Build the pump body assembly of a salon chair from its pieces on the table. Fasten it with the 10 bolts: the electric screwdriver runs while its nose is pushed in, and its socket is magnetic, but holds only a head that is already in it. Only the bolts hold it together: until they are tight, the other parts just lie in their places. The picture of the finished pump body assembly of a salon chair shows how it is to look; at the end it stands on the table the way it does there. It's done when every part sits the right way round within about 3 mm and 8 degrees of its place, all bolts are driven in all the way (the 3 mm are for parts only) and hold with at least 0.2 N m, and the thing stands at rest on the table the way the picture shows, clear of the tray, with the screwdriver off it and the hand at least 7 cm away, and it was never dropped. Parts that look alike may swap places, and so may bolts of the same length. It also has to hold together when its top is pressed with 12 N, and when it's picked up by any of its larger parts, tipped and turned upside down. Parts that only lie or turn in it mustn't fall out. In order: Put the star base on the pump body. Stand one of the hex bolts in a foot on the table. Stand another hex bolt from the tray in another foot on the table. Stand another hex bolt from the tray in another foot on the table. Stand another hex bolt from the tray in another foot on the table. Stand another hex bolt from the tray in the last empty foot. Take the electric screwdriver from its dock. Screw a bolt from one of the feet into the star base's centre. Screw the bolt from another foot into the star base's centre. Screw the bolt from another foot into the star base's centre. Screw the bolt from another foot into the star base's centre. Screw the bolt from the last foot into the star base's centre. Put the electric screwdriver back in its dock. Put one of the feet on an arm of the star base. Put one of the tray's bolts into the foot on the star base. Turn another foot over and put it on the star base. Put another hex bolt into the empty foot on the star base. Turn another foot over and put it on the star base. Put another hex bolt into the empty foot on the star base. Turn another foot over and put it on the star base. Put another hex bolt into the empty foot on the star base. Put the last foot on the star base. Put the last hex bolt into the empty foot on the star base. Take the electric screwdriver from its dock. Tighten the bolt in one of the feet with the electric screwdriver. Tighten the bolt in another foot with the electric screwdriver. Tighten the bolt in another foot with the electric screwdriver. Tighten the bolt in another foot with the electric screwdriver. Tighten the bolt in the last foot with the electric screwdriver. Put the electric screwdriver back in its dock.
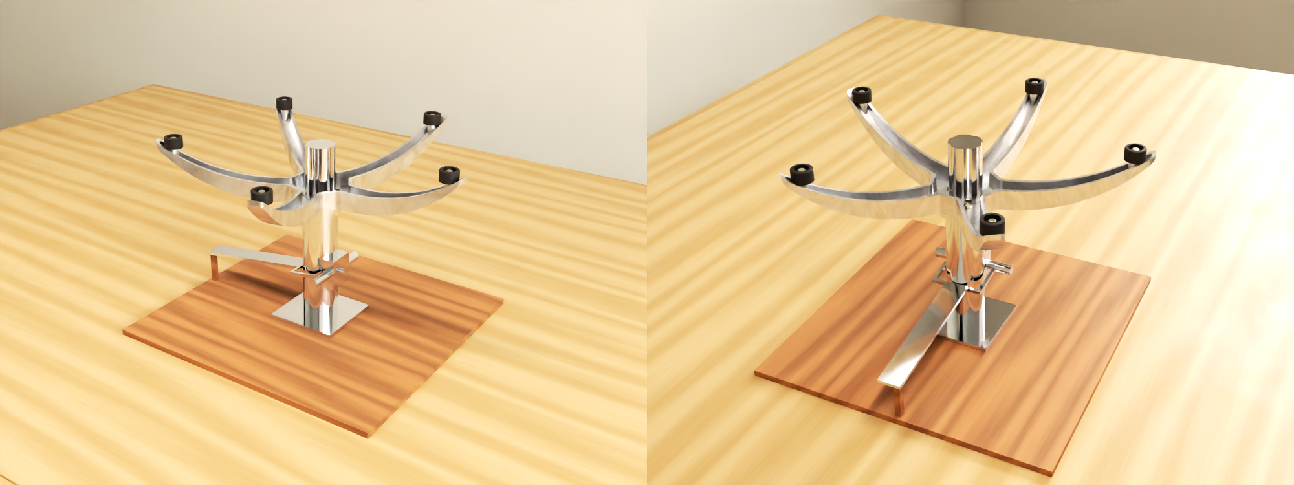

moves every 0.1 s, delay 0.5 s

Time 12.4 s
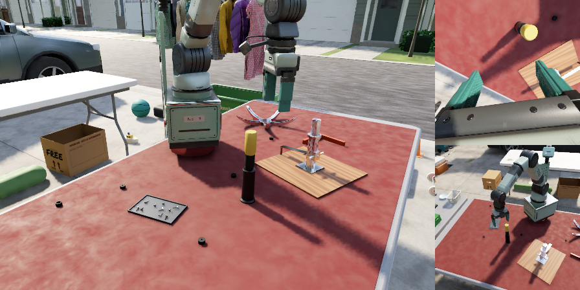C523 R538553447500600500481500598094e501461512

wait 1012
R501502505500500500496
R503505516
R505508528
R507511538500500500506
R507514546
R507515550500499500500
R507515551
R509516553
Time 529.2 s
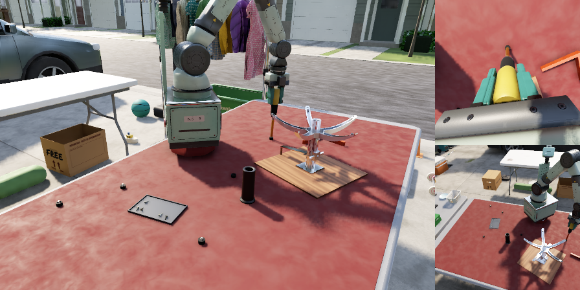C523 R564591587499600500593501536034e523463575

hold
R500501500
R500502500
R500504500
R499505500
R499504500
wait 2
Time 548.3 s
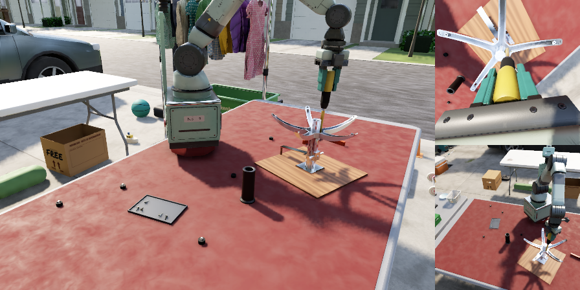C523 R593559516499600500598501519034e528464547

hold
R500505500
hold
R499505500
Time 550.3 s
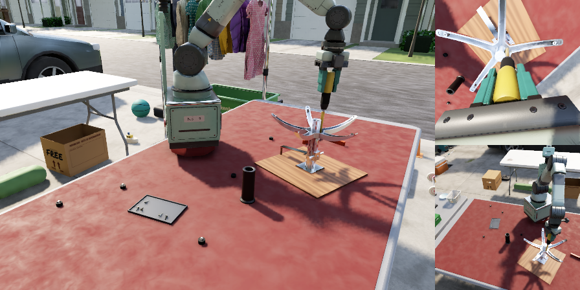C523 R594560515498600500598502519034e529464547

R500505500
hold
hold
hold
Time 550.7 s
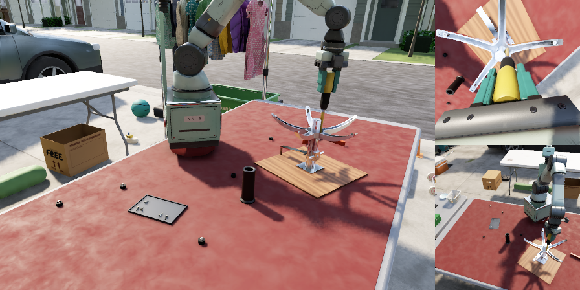C523 R593560515499600500598501519034e529464547

hold
hold
hold
Re504502506
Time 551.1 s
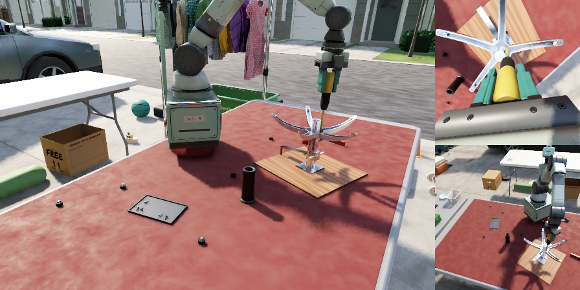C523 R594560515499600500598501520034e529464547

hold
hold
hold
hold
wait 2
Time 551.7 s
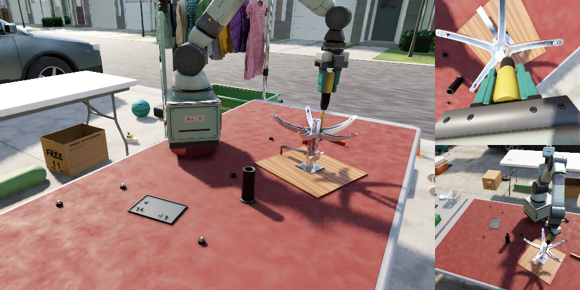C523 R593560515499600500598501519034e529465547

hold
hold
hold
hold
hold
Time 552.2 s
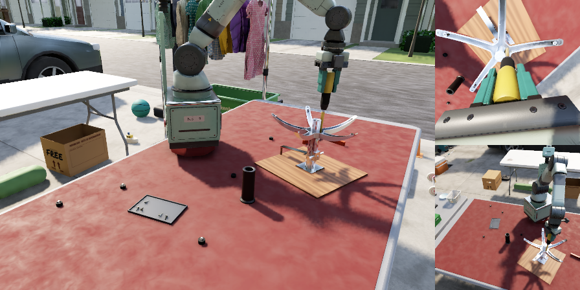C523 R594560515499600500598501519034e529465548

hold
hold
hold
hold
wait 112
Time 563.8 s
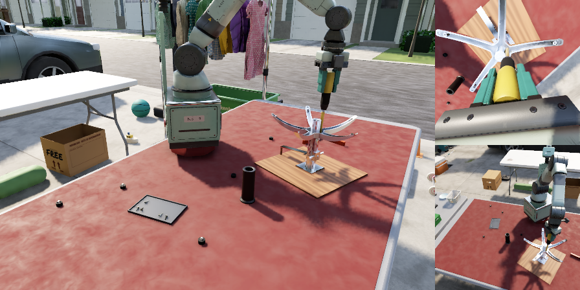C523 R594560515499600500598501519034e529465548

hold
hold
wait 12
R500503500
R500500500
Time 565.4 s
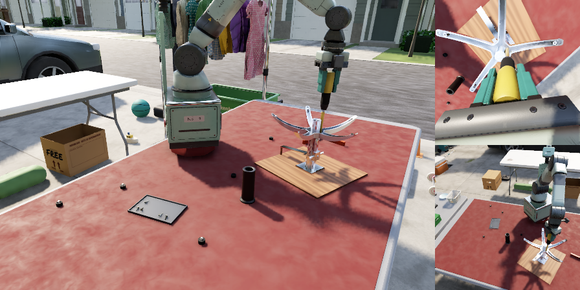C523 R594560515499600500598501519034e529465548

R500495500
R500491500
R500484501
R500475501
R501472500
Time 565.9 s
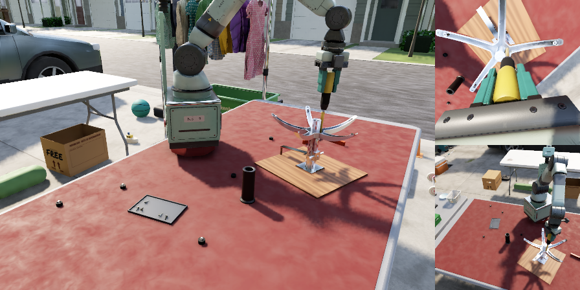C523 R594560515498600500598502519034e529465548

R501471498500499500500
R500475492500497500500
R498480484500495500500
R494489472500492501500
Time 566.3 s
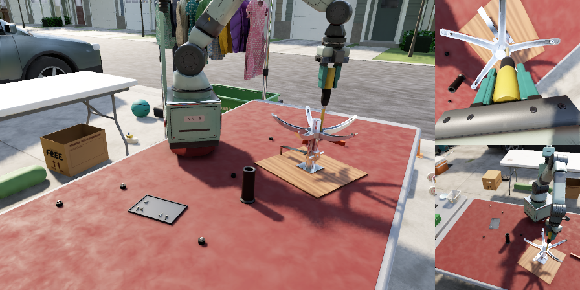C523 R594555516499600499598502519034e528464549

R490495462500488501500
R487501454500485501500
R485505450499484500500
R482506449499484500500
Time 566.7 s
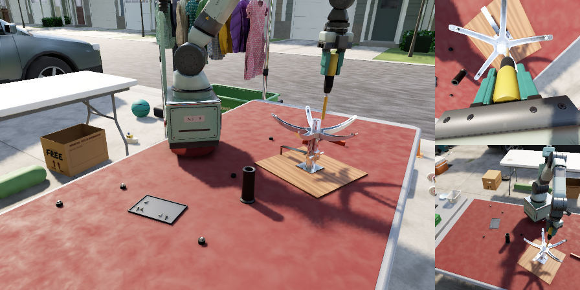C523 R594544513499600499598501522034e525461549

R480505452500484500500
R477505451500484501500
R475506452500484501500
R472506453500484501500
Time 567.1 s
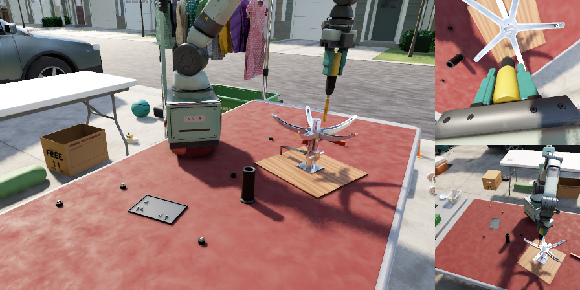C523 R590543497497600499592503539034e525462542

R470506455500484500500
R469507457500484500500
R468508459501484501500
R466509461501485501500
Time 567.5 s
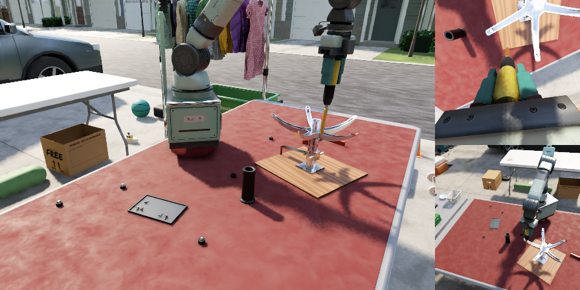C523 R581546477497600498581503559034e525465532

R464509462500485500500
R462510463500485500500
R462511465501485500500
R461512467501486500500
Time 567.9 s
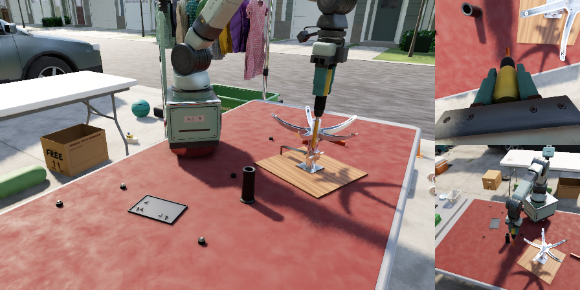C523 R569549458497600498565503576034e522467521

R461513469500486500500
R459515470500485500500
R457516471501485500500
R457517474501486499500
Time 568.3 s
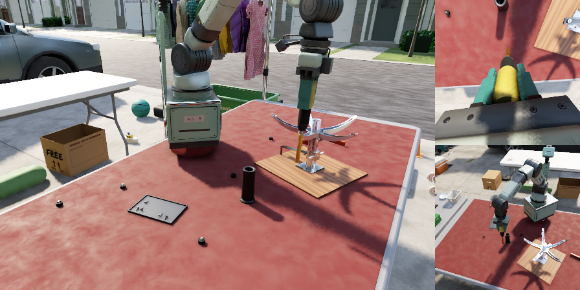C523 R554554442497600499547503588034e517470511

R456518476500486499500
R455517478500486499500
R455517481500486500500
R455517483500487500500
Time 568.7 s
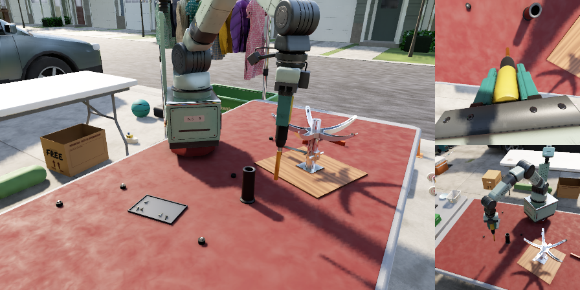C523 R537560429497600499527502596034e511473502

R455520486500487499500
R457522488500488499500
R460523490500489499500
R471523492500491500500
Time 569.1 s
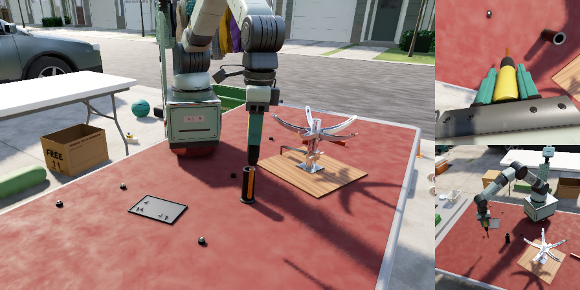C523 R519567419498600500507500600034e502477493

R478523494500494500500
R488520497500497500500
R495516499
R499511500
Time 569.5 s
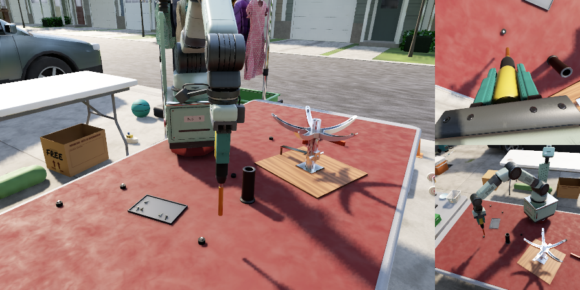C523 R501576413499600500489500599034e493480486

R499507500
hold
hold
R500499500
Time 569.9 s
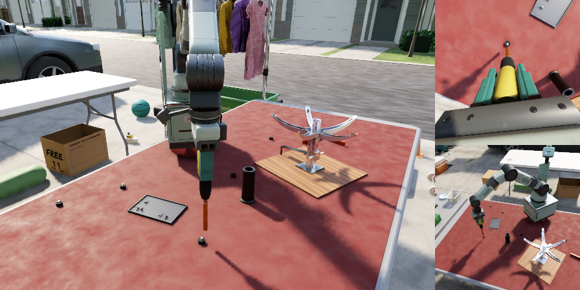C523 R493585411500600500481500598034e487485481

hold
hold
hold
hold
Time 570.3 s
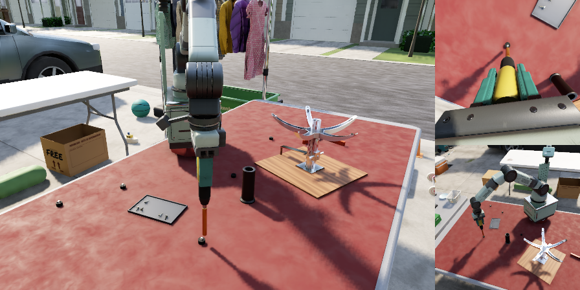C523 R493588411499600500481500598034e487487480

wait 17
R501500500500500502500
R502502500500500504500
R504504501500500505500
R504504501499500505500
R503503500499500504500
R502501500500500503500
R500500500
hold
hold
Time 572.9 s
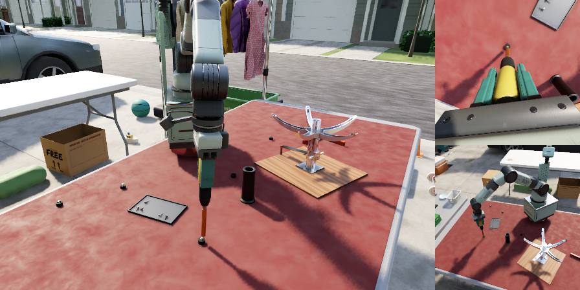C523 R494589411495600500481499598034e490487480

hold
hold
hold
hold
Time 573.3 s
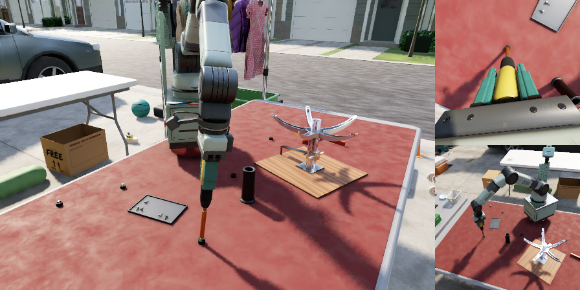C523 R494591411490600499482499598034e493488480

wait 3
R500500500
R500501500
R500502500
R500502500
R500502500
R500501500
R500499500
hold
hold
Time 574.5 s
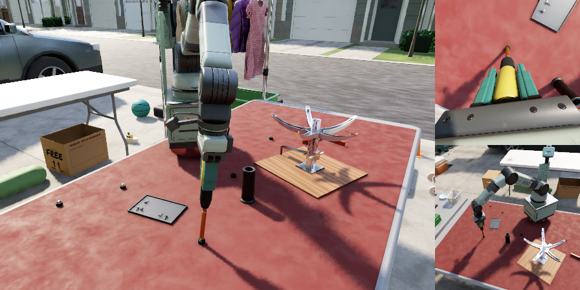C523 R494591411491600499481499598034e493489480

hold
hold
hold
hold
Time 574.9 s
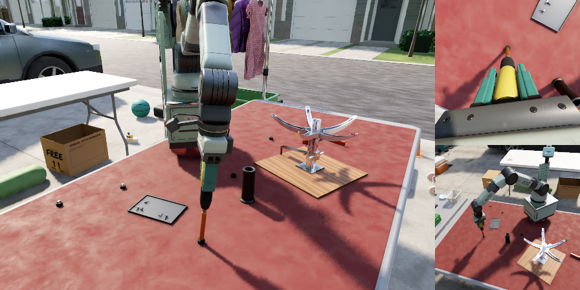C523 R494592411490600499481499598034e493489480

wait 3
R500498500
R500496500
R501493500
R501491500
R501489500
R502488500
R504488500
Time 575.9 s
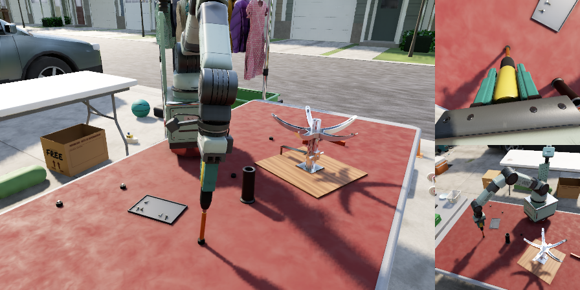C523 R494592411491600499481499598034e493489480

R505489500
R504492501
R503494501
hold
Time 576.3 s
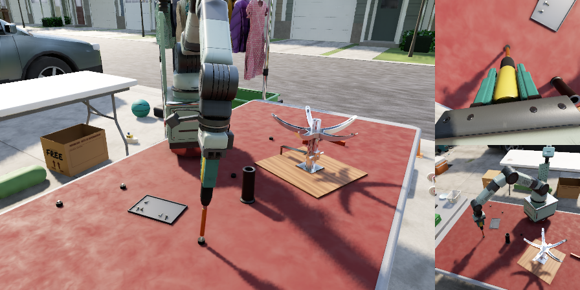C523 R495589411491600499481499598034e493487481

R500497500
hold
R500499500
hold
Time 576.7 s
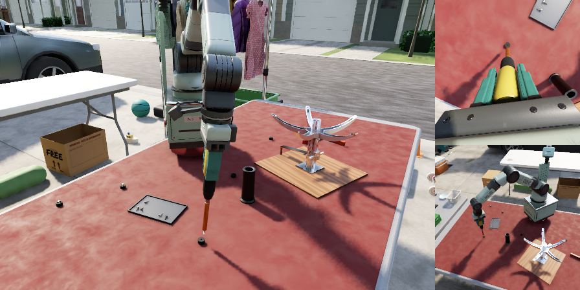C523 R496584411491600499481499598034e494486482

hold
hold
hold
hold
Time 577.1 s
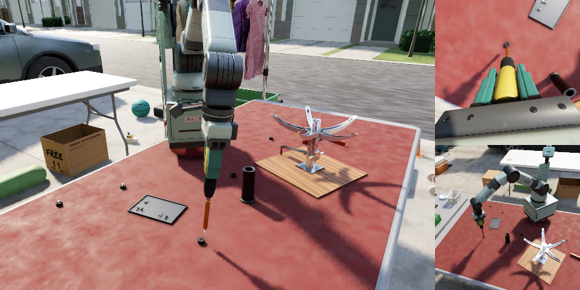C523 R497584411491600499481499598034e494485483

hold
hold
hold
hold
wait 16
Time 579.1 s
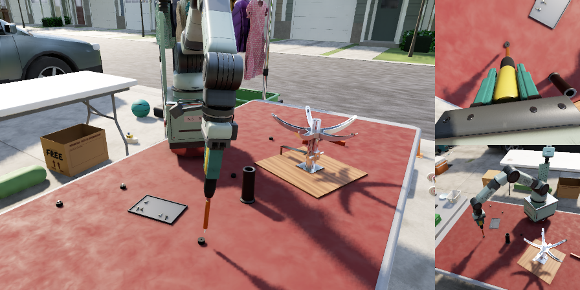C523 R497584411491600499481499598034e494485483

hold
hold
hold
hold
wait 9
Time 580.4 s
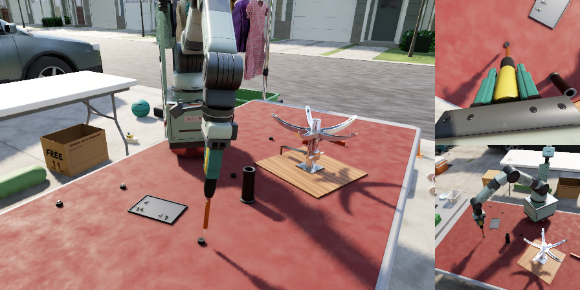C523 R497584411491600499481499598034e494485483

hold
hold
hold
hold
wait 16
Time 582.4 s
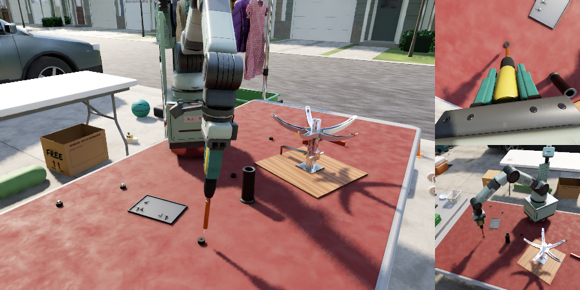C523 R497584411491600499481499598034e494485483

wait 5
R501498500
R506496501500499500500
R518491504500497500500
R534484510500494499500
R550476517500490498500
R562469524500487498500
R573463533500485498500e527479531
R580458545501483498500
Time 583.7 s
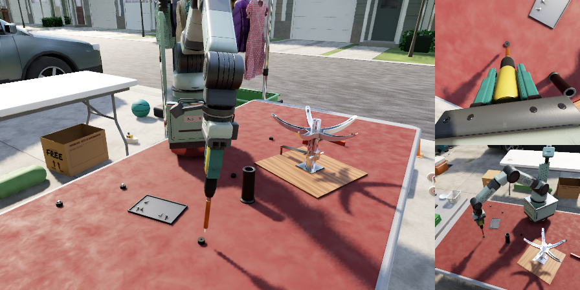C523 R497583412491600499481499598034e494485483

R582455556501481498500
R582453567501479497500e521474547
R577452577501477497500
R569452585501477498500
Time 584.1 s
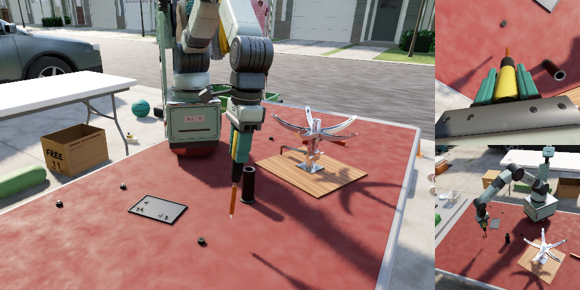C523 R516574418493600498468500595034e500479490

R560453590501477499500e504477551
R548456591501478499500
R535460586501479498500
R524465579501481499500e489485537
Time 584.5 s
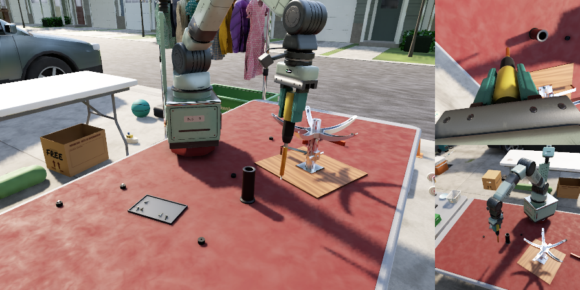C523 R549557441496600497444500583034e510469507

R516469573501483499500
R509475560501486500500
R504481546501489500500
R502487532501492500500
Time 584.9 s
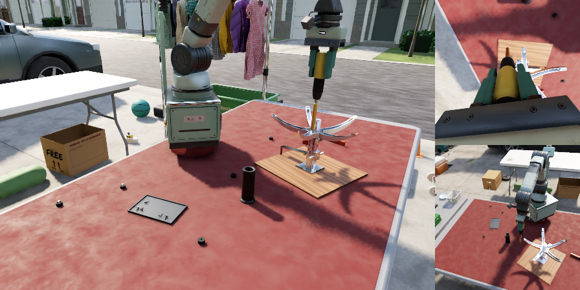C523 R574538478499600497421501561034e512459528

R500493516
R500496506
R500499501500500500500
hold
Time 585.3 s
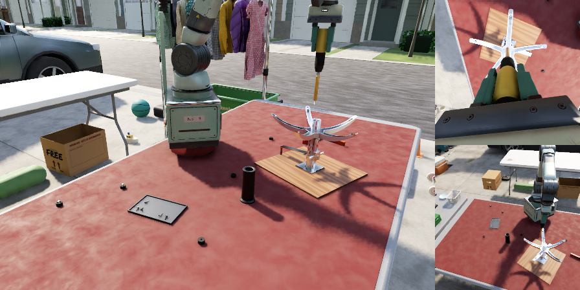C523 R581525507501600498408502540034e507453541

hold
hold
R500504500
R500515500
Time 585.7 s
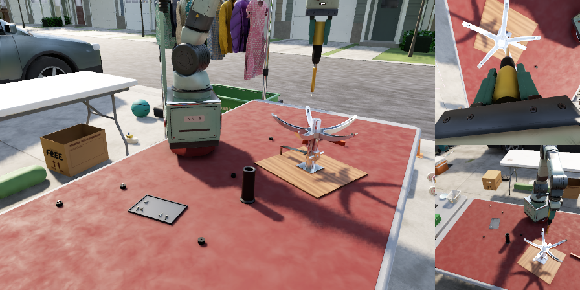C523 R581521517501600499406501533034e504452544

R500527500
R500535500
R500536501
R499536501
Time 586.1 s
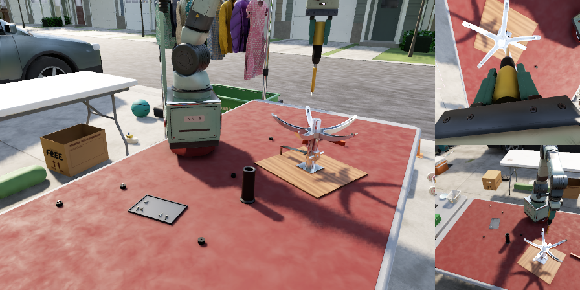C523 R581521517501600499406501533034e504452544

R499532500e509504500
R499528500
R500525500
R501522500
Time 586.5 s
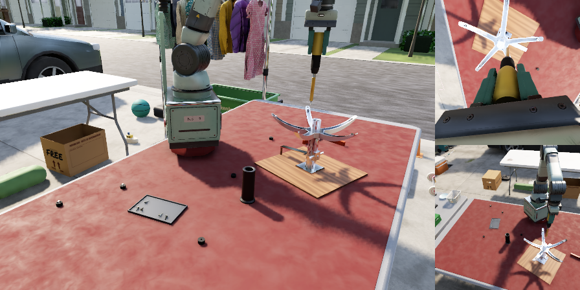C523 R581531517501600499406501533034e506453543

R501518499
R500512500
R499506500
R500502500
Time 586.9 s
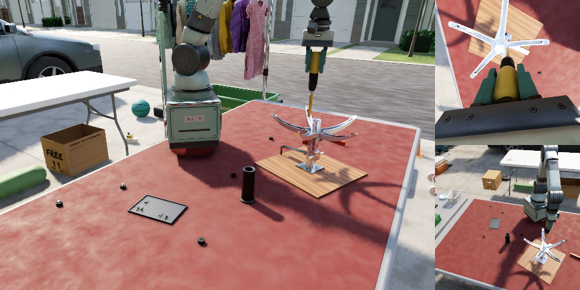C523 R581546517501600499406501533034e510454542

hold
hold
hold
hold
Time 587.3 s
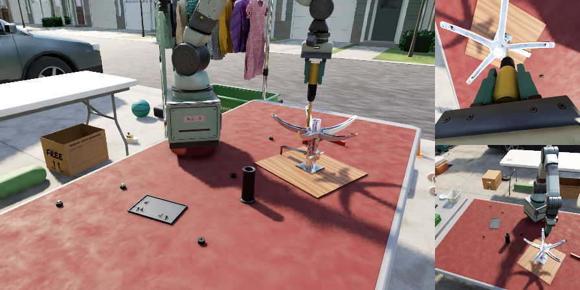C523 R581554517501600499406501533034e513456541

hold
hold
hold
hold
hold
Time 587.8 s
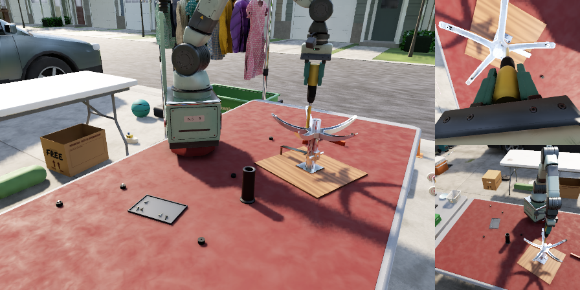C523 R581554517501600499406501533034e513456541

hold
hold
hold
hold
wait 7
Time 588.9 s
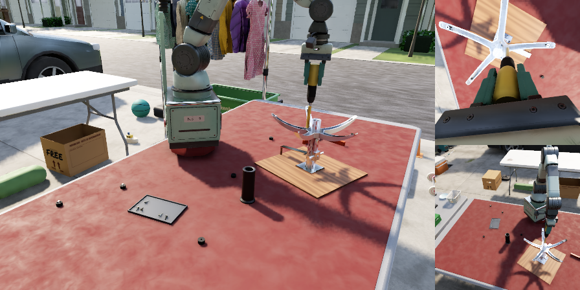C523 R581554517501600499406501533034e513456541

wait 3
R501500499
R503500498
R503501498
R503501499
R502501499
R502500499
hold
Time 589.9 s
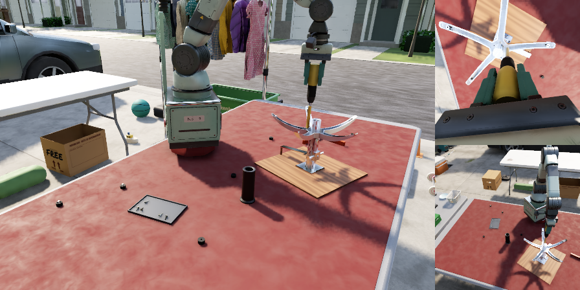C523 R581554517501600499406501533034e513456541

R501499499
hold
hold
hold
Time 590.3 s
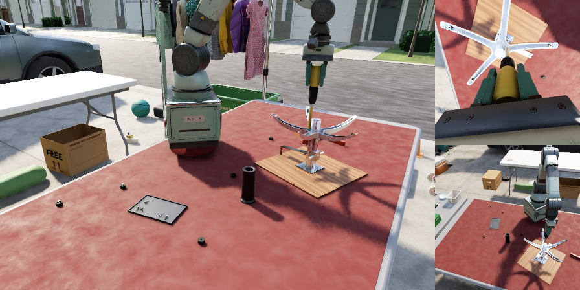C523 R583555516501600499406501533034e515457541

hold
hold
hold
hold
